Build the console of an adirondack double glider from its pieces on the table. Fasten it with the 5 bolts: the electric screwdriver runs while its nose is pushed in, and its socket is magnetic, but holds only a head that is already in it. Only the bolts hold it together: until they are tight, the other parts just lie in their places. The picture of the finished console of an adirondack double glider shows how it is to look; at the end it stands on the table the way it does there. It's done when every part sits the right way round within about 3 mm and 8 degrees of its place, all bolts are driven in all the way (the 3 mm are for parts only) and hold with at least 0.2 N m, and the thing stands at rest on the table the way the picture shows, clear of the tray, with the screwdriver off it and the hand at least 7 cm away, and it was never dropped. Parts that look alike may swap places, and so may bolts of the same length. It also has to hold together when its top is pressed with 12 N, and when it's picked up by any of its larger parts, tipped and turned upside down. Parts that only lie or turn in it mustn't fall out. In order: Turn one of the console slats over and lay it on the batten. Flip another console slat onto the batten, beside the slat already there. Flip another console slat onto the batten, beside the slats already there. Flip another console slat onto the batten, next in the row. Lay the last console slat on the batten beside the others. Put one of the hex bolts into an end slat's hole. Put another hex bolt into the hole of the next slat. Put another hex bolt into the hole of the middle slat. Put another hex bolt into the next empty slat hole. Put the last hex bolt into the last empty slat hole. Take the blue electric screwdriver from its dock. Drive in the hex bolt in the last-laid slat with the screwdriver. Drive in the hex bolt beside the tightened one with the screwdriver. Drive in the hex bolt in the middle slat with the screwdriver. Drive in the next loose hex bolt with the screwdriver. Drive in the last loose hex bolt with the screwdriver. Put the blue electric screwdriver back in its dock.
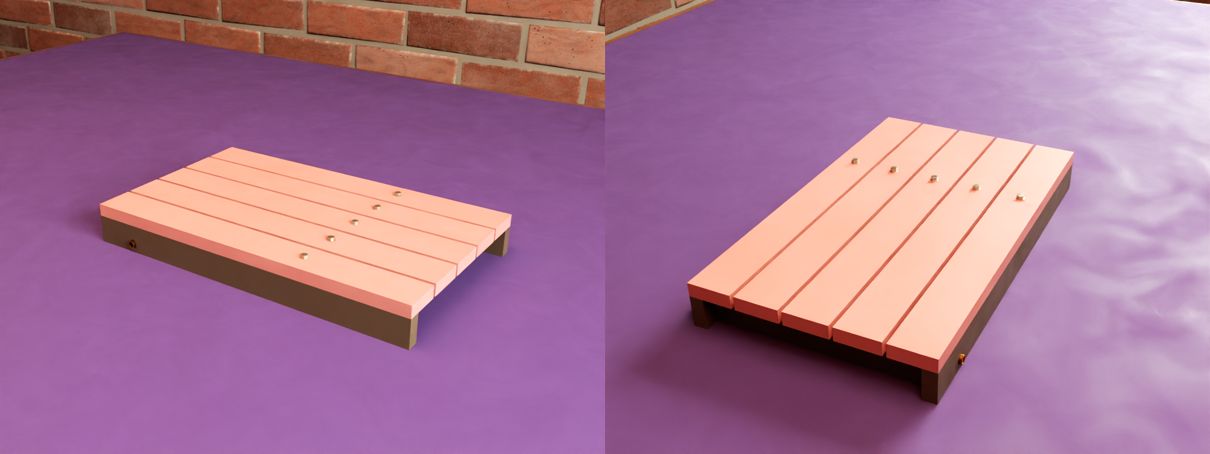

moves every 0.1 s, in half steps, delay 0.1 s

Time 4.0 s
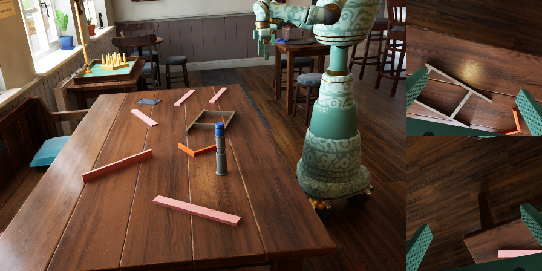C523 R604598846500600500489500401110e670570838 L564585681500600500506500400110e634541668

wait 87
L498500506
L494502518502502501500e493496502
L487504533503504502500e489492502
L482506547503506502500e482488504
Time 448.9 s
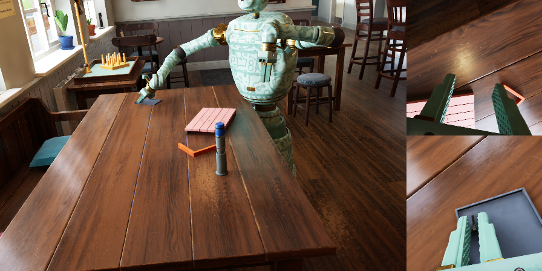C523 R387666799436567536549500587011e455601837 L559604640486598484449479416047e637564659

R502504501
R500500500
hold
hold
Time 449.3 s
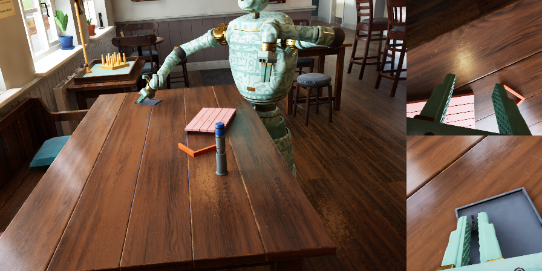C523 R387666799435567536549500587011e455601837 L559604640486598484449479416047e637564659

hold
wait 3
R502500501500500500488
hold
hold
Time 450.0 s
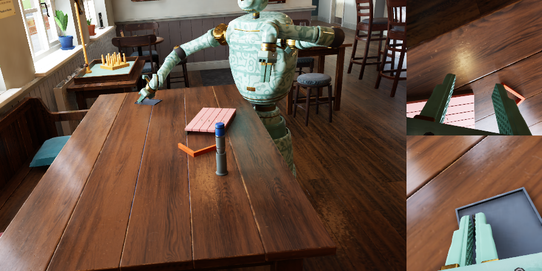C523 R387666799435567536549500587006e455601837 L559604640486598484449479416047e637564659

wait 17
R502486501
R503464500
R513454482496500495500
R534460455488502489500
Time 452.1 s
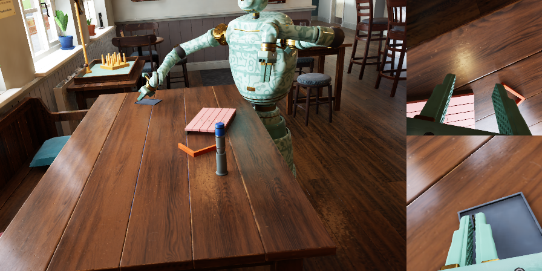C523 R387661798436567536549500587006e454600838 L559604640486598484449479416047e637564659

R549474432483502482500
R560488417478502479500
R565498411475504476500
R568500411477504475500
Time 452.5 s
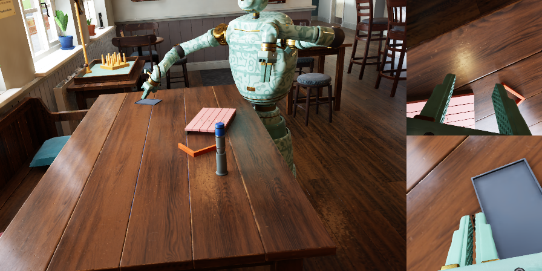C523 R398657784445579527551505586006e453599836 L559604640486598484449479416047e637564659

R569498409477504475500
R568498411478504476500
R568496411478504476500
R569498412477504475500
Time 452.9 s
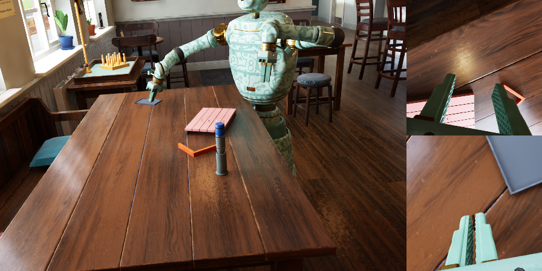C523 R412657765461591515555510583006e452602828 L559604640486598484449479416047e637564659

R569498412478504473500
R569496409479504474500
R569494409479504474500
R569494409479504474500
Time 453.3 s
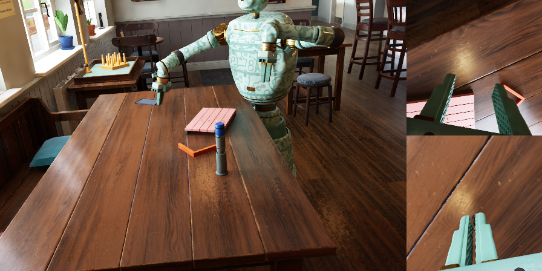C523 R427656746479598501560512579006e452605818 L559604640486598484449479416047e637564659

R568494411479504474500
R569492409479504474500
R569492412481504473500
R569492412481504473500
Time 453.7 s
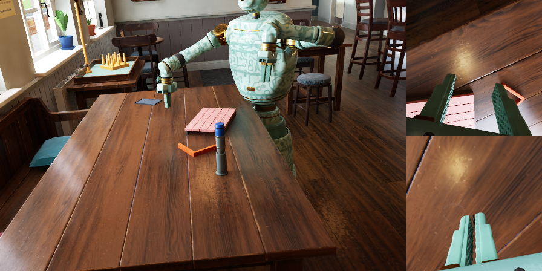C523 R443655724501599485565511575006e454609803 L559604640486598484449479416047e637564659

R566490412481504473500
R566490412481504473500
R566490412481504473500
R568490411481504473500
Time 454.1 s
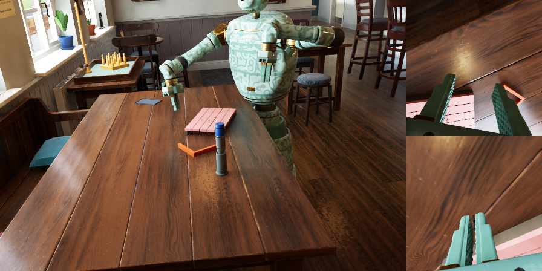C523 R456654708517595474568507573006e457611794 L559604640486598484449479416047e637564659

R566492412483504472500
R565492414483504472500
R557492425485504476500
R543494447488504483500
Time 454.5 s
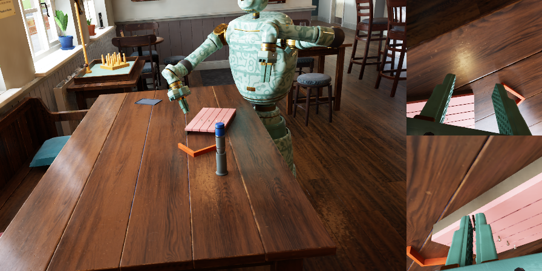C523 R470652689535586462571501570006e464613781 L559604640486598484449479416047e637564659

R525496471493502490500
R508498489
hold
hold
